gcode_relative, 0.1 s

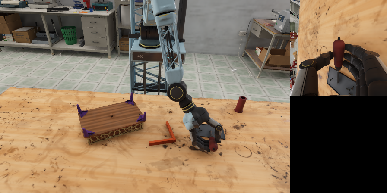R 735 317 60, 33 60 -73, 4 -78 -63, 29, tips 0 -27 175, 30 25 177, 0 26 177, -30 24 177. Camera 1359 60 702, -83 -6 -56, -8 100 2

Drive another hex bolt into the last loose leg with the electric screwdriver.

G91 G1 X-2.1 Y-0.1 Z-0.6 A0.0 B0.0 C0.0 S13.8
